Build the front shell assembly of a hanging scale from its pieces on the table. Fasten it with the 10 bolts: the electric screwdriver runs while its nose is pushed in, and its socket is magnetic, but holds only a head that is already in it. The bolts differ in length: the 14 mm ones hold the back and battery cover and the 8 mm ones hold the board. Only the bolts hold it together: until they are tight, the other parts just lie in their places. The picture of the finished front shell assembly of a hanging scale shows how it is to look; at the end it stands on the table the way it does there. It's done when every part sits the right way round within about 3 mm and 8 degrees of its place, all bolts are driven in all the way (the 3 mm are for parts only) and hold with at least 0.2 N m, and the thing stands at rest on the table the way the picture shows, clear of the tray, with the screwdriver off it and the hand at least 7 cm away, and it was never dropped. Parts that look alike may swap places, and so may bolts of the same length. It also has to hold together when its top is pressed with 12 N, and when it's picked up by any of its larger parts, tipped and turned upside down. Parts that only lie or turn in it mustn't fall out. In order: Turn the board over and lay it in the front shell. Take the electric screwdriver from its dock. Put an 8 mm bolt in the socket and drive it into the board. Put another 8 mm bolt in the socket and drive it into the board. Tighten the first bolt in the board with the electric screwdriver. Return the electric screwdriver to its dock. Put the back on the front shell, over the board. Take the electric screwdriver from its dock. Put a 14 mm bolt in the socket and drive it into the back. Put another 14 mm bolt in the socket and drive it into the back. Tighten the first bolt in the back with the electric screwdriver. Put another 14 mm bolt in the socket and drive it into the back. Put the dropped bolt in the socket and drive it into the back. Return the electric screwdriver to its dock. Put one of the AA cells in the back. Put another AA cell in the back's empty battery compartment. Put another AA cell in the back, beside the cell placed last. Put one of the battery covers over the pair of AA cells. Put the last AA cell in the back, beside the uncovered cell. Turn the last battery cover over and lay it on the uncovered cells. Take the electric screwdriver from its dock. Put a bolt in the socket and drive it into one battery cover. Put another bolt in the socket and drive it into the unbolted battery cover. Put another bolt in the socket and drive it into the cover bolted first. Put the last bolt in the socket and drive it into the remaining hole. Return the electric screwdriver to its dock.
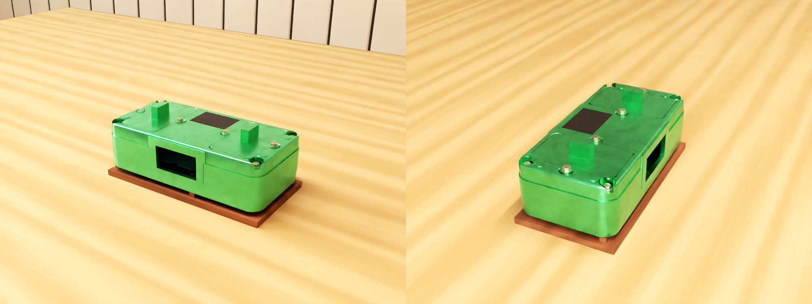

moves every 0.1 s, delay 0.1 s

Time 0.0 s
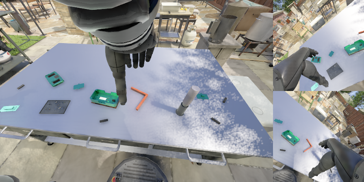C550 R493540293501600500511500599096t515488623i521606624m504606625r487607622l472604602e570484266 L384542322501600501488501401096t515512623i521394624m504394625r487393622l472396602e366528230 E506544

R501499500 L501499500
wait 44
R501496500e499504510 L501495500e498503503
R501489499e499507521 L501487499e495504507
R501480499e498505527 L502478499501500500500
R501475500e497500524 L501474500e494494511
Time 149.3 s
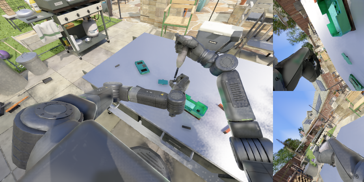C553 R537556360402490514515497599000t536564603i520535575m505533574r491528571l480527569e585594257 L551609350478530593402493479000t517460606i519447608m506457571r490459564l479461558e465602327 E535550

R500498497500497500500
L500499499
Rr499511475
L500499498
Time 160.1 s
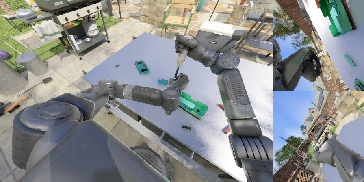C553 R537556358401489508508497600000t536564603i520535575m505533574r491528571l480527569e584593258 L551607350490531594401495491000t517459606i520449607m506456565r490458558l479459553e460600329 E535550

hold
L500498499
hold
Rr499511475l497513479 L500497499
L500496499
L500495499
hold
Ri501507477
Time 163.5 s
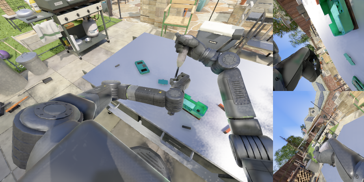C553 R537556358401490507508496600000t536564603i520535575m506533574r491528571l480527569e584593258 L551607350483531594401494484000t517459606i520449607m506456565r490458558l479459553e464601328 E535550

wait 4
L500498499
Rl498513479
Ri501507477m499511477 L500499499
L500499499
L500499499
Rr499512476
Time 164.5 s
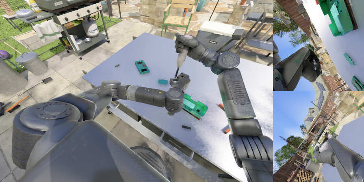C553 R537556358401490508508497600000t536564603i520535575m505533574r491528571l480528569e584593258 L551607350483531594401494484000t517459606i520449607m506456565r490458558l479459553e464601328 E535550

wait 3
Rm500511477
Lt501497499
L500499498t501498499i500501499m500500501r500500501l500500501
L500500497i500501500m500500502
L500502496m500501503r500501502l500501502
L500502495m500501503r500501502l501501502
Lr500501503l501501502
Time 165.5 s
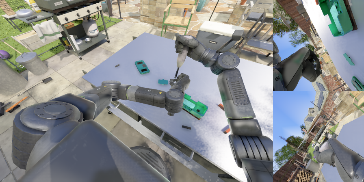C553 R537556358401489508508497600000t536564603i520535575m506533574r492528571l480528569e584593258 L551608350483531594401494484000t518459606i520449607m506456567r490459559l478460554e464602328 E535550

L500500498t500499500i499500500m500500502
Lm500500502r500500502l500500501
Ll500500501
Ll500500501
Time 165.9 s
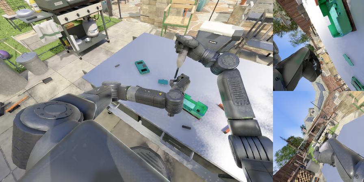C553 R538556358401489508508497600000t536564603i520535575m506533574r492528571l480528569e584593258 L551608349483531594401494484000t518459606i519449608m507457570r490460562l479461556e464602328 E535550

Li500501500m500500501r500500501l500500501
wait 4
Lm500499501
hold
Rl498513478
Rr498512476 Lt500500499i500499499l500500501
Lt500503500i500496500m499500501r500500501
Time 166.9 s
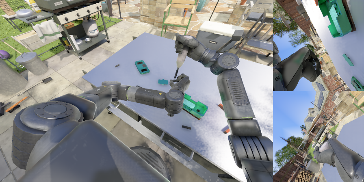C553 R537556358401488508508497600000t536564603i520535575m506533574r492528571l480527568e584593258 L551608349483531594401494484000t518459607i519449608m507456572r490459564l479461557e464602328 E535550

Lt500506500i499492500m499500502r500500502l500500502
Lt500506500
Li499495500
Rr498512477
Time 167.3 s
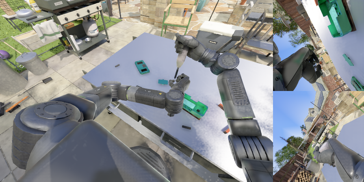C553 R537556358401489508508497600000t536564603i520535575m506532574r491528571l480527568e584593258 L551608349483531594401494484000t517464606i519442608m506456574r490459565l478461559e464602328 E535550

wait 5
Rm499511478
Rr499512477
hold
hold
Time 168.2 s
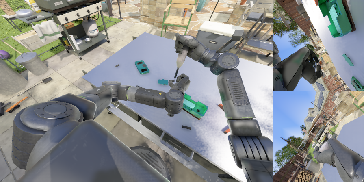C553 R538556358401489508508497600000t536564603i520535575m505533574r491528571l480527568e584593258 L551608349483531594401494484002t517466606i518440608m506456574r490459566l478461560e464602328 E535550

hold
Rm500511478
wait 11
R500497499
R500492499
R500486501
R500479506
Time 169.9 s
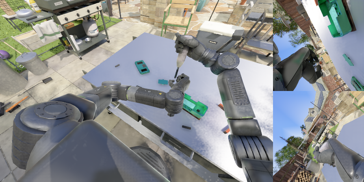C553 R538556358401489508508497600000t536564603i520535575m505533574r491528571l480527568e584593258 L551608349483531594401494484002t517466606i518440608m506456574r490459566l478461560e464602328 E535550

R500476511 L500499498
R503475512501501498500e500477513 L500501497
R510481506501502498500e508481505 L500503494500499500500
R521497489502503498500e521498487 L500499485500498501500
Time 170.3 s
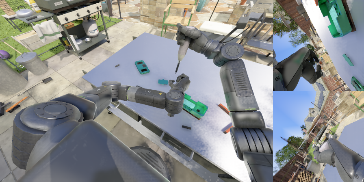C553 R538548362401489507508497600000t536564603i520535575m505533574r491528571l480527568e584586263 L551608349483531594401494484002t517466606i518440608m506456574r490459566l478461560e464602328 E535550

R531515470503504499500r498512477l499514479 L499494477499496501500t500499500
R535526458503504499500e527532457 L494492478497492501500l501500499
R533527455504504498500 L488494486493489500500m500500499r500500499
R530529457504504498500l498513479 L489500499486492497500
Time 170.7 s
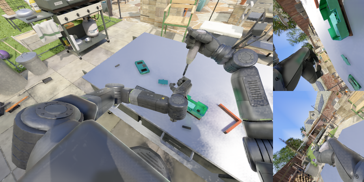C553 R548551354401490513513493599000t536564603i520535575m505533574r491528571l480528569e593591252 L550608342477533592403493479002t518465606i518440608m506456574r490459566l479461559e469604325 E535550

R527532459505504498500e510531454 L494507510478497495500l500500499
R525535462505504498500 L498511515474500493500m500500499
R522536463505505498500 L501511515474501492500e488500502
R518537465505505498500 L504512512474501492500
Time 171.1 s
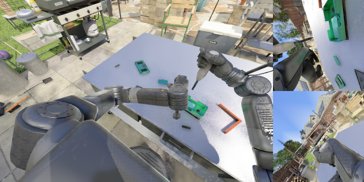C553 R560564338402491519520487597000t536564603i520535575m505533574r491528571l480527569e597604234 L547611344474557578404491474002t518465606i518440608m506456573r490459565l479461558e467606324 E535550

R512535469505505498500 L506511511474501492500
R507526477504503498500l498513479 L509512508474501492500
R504517485503502498500 L512513507474501492500
R501506493 L515514505474501492500
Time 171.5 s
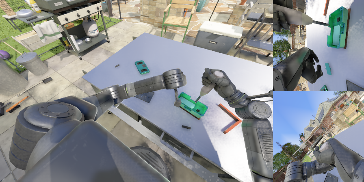C553 R566579326404491525527480594000t536564603i520535575m505532574r491528571l480527568e593614219 L550617348482583553403493478002t518465606i518440608m506456572r490459565l479461558e464606324 E535550

R500502498 L517514504474501492500
L521514502474501492500
Rr499512477 L525513500474501492500
R499498499 L527513497475501492500
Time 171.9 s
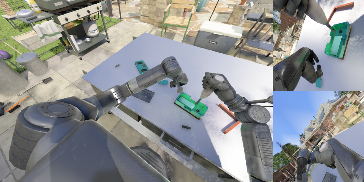C553 R566581325404491526527479594000t536564603i520535575m505532574r491528571l480527568e592616217 L558624349492598519402495482002t518465606i518440608m506456572r490459565l479461558e468607323 E535550

L527512495476501493500
L523511495480500494500e517494499
L519509496483500495500e511492504
L512506498489500496500
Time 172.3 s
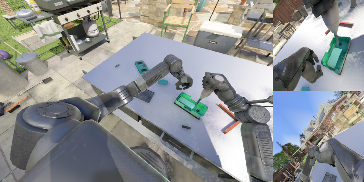C553 R566581325404491525527479594000t536564603i520535575m505532574r492528571l480527568e592616217 L568628346500599489401498484002t518465606i518440608m506456572r490459565l479461558e477606321 E535550

L507503498493500497500
L503501499
L500500499
Rt498510494
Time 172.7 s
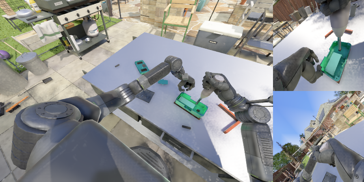C553 R566581324404491525527479594000t536564603i520535575m505532574r492528571l480527568e592616217 L573631345504596474401500484002t518465606i518440608m506456572r490459565l479461558e479604322 E535550

hold
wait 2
E498500
E482500
Rl497513479 E452500
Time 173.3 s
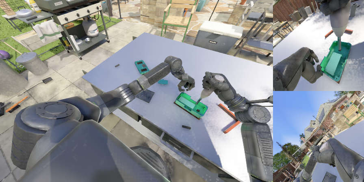C553 R566581324404491525527479594000t536564603i520535575m505532574r492528571l480527568e592616217 L573631345504596474401500484002t518465606i518440608m506456572r490459565l479461558e479604322 E535550

E418500
E390499
Rt498510493l498513479 E378499
E384499
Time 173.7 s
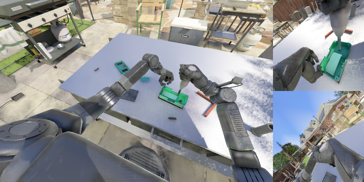C553 R538580339400491498500479598000t536564603i520535575m505532574r492528571l479527568e592616243 L539631361511596476409500458002t518465606i518440608m506456572r490459565l479461558e455604313 E519550

E408499
E443500
Rr498512478
hold
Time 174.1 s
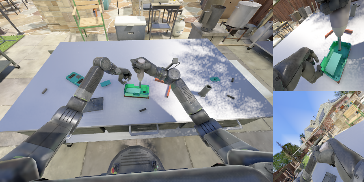C553 R490580346410491457460479589000t537564602i520535575m505532574r492528571l480527568e579616280 L482631366520596483435500424002t518465606i518440608m506456572r490459565l479461558e425604287 E495550

hold
hold
hold
hold
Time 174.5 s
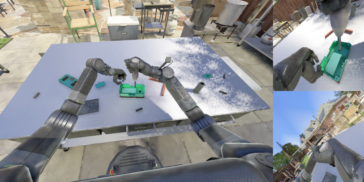C553 R486580345412491454457479588000t537564602i520535575m505532574r491528571l480527568e577616283 L477631365521596484438500422002t518465606i518440608m506456572r490459565l479461558e423604285 E493550

Rt497510494
hold
hold
hold
Rl498514479
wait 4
Rm500511479
hold
hold
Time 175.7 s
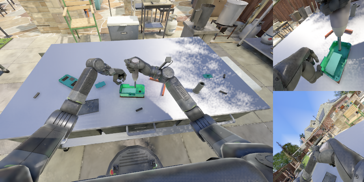C553 R486580345412491454457479588000t536564603i520535575m506532574r491528571l480527568e577616283 L477631365521596484438500422002t518465606i518440608m506456572r490459565l479461558e423604285 E493550

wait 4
Rr499512478
hold
R500500498
R500502498
R500504498
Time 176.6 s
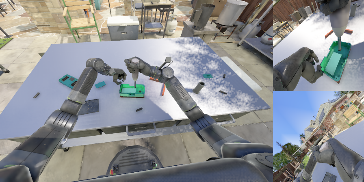C553 R486581345412491454457479588000t536564603i520535575m506532574r492528571l480527568e577616283 L477631365521596484438500422002t518465606i518440608m506456572r490459565l479461558e423604285 E493550

R500505498
R500505498
R500504498
R499504499
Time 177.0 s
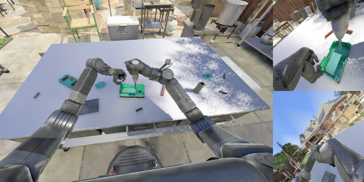C553 R486583345412491454457479588000t536564603i520535575m506532574r492528571l480527568e577617282 L477631365521596484438500422002t518465606i518440608m506456572r490459565l479461558e423604285 E493550

R499505499500500499500
R500505498m499511479r498512478
R500505498
R500504498l497513480
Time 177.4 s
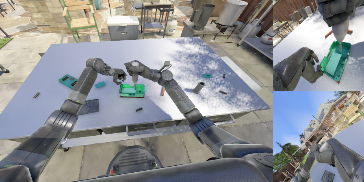C553 R486586345412491454457479588000t536564603i520535575m505532574r491528571l480527568e576617281 L477631365521596484438500422002t518465606i518440608m506456572r490459565l479461558e423604285 E493550

R500505499
R500505499
R500504498
R499504498
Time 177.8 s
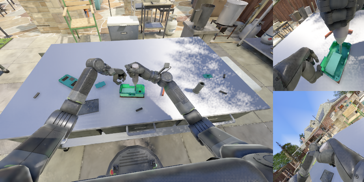C553 R486588345411491454457479588000t536564603i520535575m505532574r491528571l479527568e576618280 L477631365521596484438500422002t518465606i518440608m506456572r490459565l479461558e423604285 E493550

R499503498l498513479e501499500
hold
R500499499m500511479
hold
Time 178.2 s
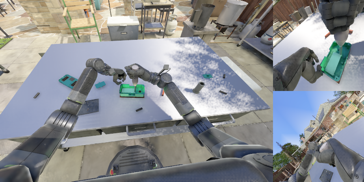C553 R486590344412491454457479588000t536564603i520535575m505532574r491528571l480527568e575619279 L477631365521596484438500422002t518465606i518440608m506456572r490459565l479461558e423604285 E493550

hold
Rr499512478
hold
hold
hold
hold
Rl498513479
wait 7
Rr498512478
hold
hold
hold
hold
hold
hold
R500500499l499513479
R500501499
R500501499
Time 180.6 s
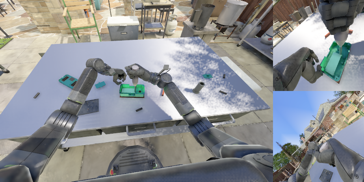C553 R486591345412491454457479588000t536564603i520535575m505532574r491528571l480528568e575619279 L477631365521596484438500422002t518465606i518440608m506456572r490459565l479461558e423604285 E493550

R499500499l498513479
R499500499
R499500498r499512478
hold
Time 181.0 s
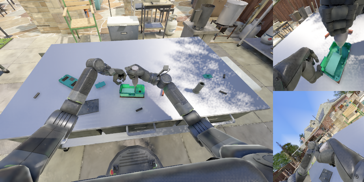C553 R486592345412491454457479588000t536564603i520535575m505532574r491528571l480528568e575619279 L477631365521596484438500422002t518465606i518440608m506456572r490459565l479461558e423604285 E493550

hold
R500498499
Rt498510493
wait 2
Rt498510494
R501498498
R501498497
R501499496
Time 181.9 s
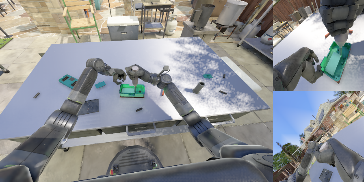C553 R486592344412491454457479588000t537564603i520535575m505532574r492528571l480528568e575619279 L477631365521596484438500422002t518465606i518440608m506456572r490459565l479461558e423604285 E493550

hold
R500498499
R499496500l497513479
R499495499
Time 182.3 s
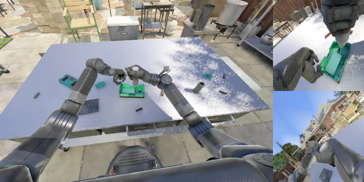C553 R486592344412491454457479588000t537564603i520535575m505532574r492528571l480528568e575619278 L477631365521596484438500422002t518465606i518440608m506456572r490459565l479461558e423604285 E493550

R499495498r498512478
R500496499l498513479
hold
hold
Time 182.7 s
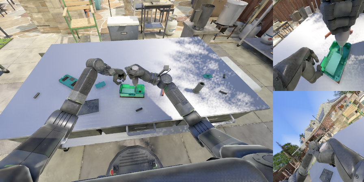C553 R486591344412491454457479588000t537564603i520535575m505532574r491528571l480527568e576619279 L477631365521596484438500422002t518465606i518440608m506456572r490459565l479461558e423604285 E493550

hold
hold
hold
hold
Rt497510493
hold
hold
Rt497510494
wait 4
Rl499513479
hold
hold
hold
Rl498513479
hold
Rr499512479
R499500498
R499501498
Rt498510494
R500500499
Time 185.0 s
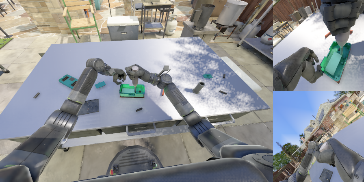C553 R486591344412491454457479588000t536564603i520535575m505532574r492528571l480528568e575619279 L477631365521596484438500422002t518465606i518440608m506456572r490459565l479461558e423604285 E493550

R500500499
R500501499
hold
R500500499
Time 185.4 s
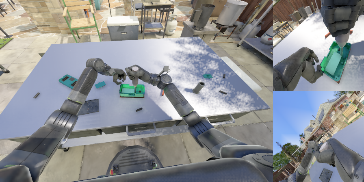C553 R486592344412491454457479588000t536564603i520535575m505532574r492528571l480528568e575619278 L477631365521596484438500422002t518465606i518440608m506456572r490459565l479461558e423604285 E493550

R500500499
hold
R499501499l497513479
R500498499
R500498499t497510493
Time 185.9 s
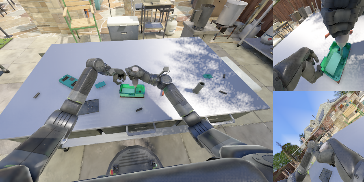C553 R486593344412491454457479588000t536564603i520535575m505532574r492528571l480528568e575620278 L477631365521596484438500422002t518465606i518440608m506456572r490459565l479461558e423604285 E493550

Rl498513479
Rm500512480
hold
hold
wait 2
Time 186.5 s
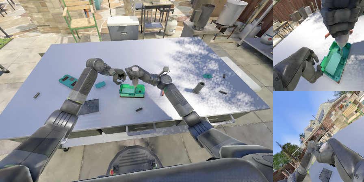C553 R486593344412491454457479588000t536564602i520535575m506532574r492528571l480527568e575620278 L477631365521596484438500422002t518465606i518440608m506456572r490459565l479461558e423604285 E493550

hold
R499499499
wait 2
R499499499
R499499498r498512478
hold
R500499498
hold
R501499499
Rl499513478
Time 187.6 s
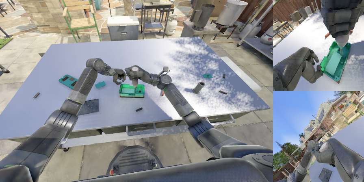C553 R486593344411492454457479588000t536564602i520535575m506532574r491528571l480527568e575619278 L477631365521596484438500422002t518465606i518440608m506456572r490459565l479461558e423604285 E493550

hold
R500499500
Rl498513479
R499499500
R499498499
hold
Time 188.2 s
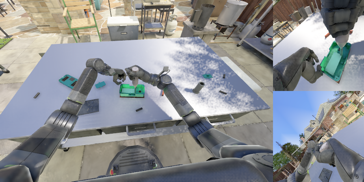C553 R486593344412491454457479588000t536564602i520535575m506532574r491528571l480527568e575619279 L477631365521596484438500422002t518465606i518440608m506456572r490459565l479461558e423604285 E493550

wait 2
Rm499512480
hold
Rt498509494e474512490
hold
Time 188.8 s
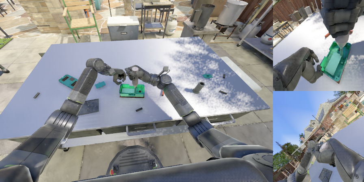C553 R486593344411491454457479588000t536564602i520535575m505532574r491528571l480527568e575619278 L477631365521596484438500422002t518465606i518440608m506456572r490459565l479461558e423604285 E493550

Rr499512479
Rl498513479
hold
hold
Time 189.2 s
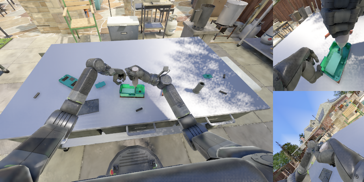C553 R486593344411491454457479588000t536564602i520535575m505532574r492528571l480527568e569623276 L477631365521596484438500422002t518465606i518440608m506456572r490459565l479461558e423604285 E493550

hold
hold
hold
hold
hold
Rm500512479r498512479
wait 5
R500500499
R500502499500500501500
R500505499
R499506499r499512479l498513480
hold
